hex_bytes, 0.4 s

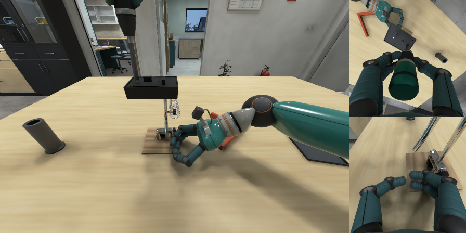R -6 268 218, -84 55 0, -1 -1 100, 6, tips 0 -12 129, 12 11 131, -12 11 130. L -88 -54 270, 1 100 -3, -86 0 -51, 21, tips 0 18 144, 12 -20 145, -12 -20 145. Base. Head 0 35. Camera 286, 0 57 82, 100 0 0

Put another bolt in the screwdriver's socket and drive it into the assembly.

800800800800800800DD6800800800800800800800800800800800800800800800F3F800800800800800800800800800800800800800800
